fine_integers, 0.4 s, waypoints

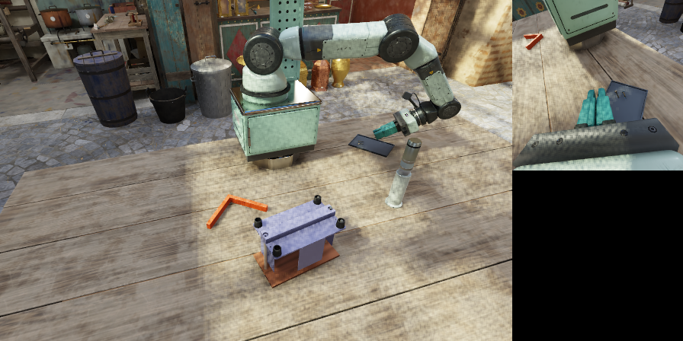R 97 368 76, -30 -80 -52, -94 35 0, 6. Camera 873 -291 618, -77 20 -60, 27 96 -3
9655,36814,7550,12526,-18096,7026,601

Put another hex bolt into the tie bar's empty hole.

19578,34101,20352,13941,-19856,5857,3
